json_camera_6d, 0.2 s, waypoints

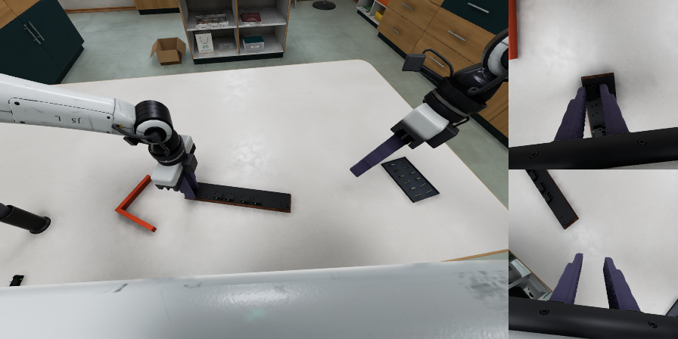R 247 -7 439, -33 54 77, 75 -35 56, 34. L -182 61 562, 0 56 83, 14 -82 56, 22. Base. Camera 530, 0 -56 -83
{"right": {"position": [0.247, -0.007, 0.439], "rotation": [-0.577, -0.763, 0.291, 0.748, -0.350, 0.564], "gripper": 0.034}, "left": {"position": [-0.182, 0.061, 0.562], "rotation": [-0.990, -0.113, 0.079, 0.138, -0.819, 0.557], "gripper": 0.022}, "base": [0.000, 0.000, 0.000]}

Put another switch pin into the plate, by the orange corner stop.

{"right": {"position": [0.247, -0.007, 0.439], "rotation": [-0.577, -0.763, 0.292, 0.748, -0.350, 0.564], "gripper": 0.034}, "left": {"position": [-0.182, 0.063, 0.564], "rotation": [-0.990, -0.109, 0.086, 0.138, -0.819, 0.556], "gripper": 0.037}, "base": [0.000, 0.000, 0.000]}
